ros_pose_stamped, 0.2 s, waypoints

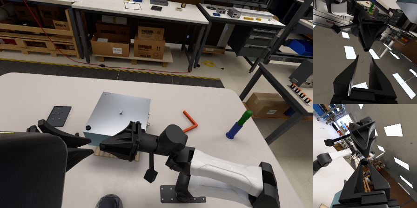R 85 -5 1113, 3 97 25, 31 -25 92, 18. L 71 34 1130, 44 -89 10, 89 41 -19, 34. Camera -126 -86 1497, 70 -11 -71, -4 -99 12
right_pose: {position: {x: 0.0851, y: -0.0048, z: 1.1131}, orientation: {x: -0.105, y: -0.603, z: -0.783, w: 0.114}}
right_gripper: {position: 0.0181}
left_pose: {position: {x: 0.0705, y: 0.0342, z: 1.1305}, orientation: {x: 0.299, y: 0.600, z: -0.452, w: 0.589}}
left_gripper: {position: 0.0336}

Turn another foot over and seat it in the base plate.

right_pose: {position: {x: 0.0851, y: -0.0048, z: 1.1131}, orientation: {x: -0.105, y: -0.603, z: -0.782, w: 0.115}}
right_gripper: {position: 0.0156}
left_pose: {position: {x: 0.0706, y: 0.0334, z: 1.1299}, orientation: {x: 0.298, y: 0.599, z: -0.453, w: 0.589}}
